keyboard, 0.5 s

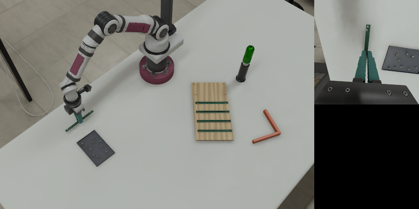R -336 1309 783, -1 100 -1, 70 0 -71, 4. Camera 1345, 0 83 55, 100 0 0

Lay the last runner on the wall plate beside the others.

> d91 r17 s25 q20
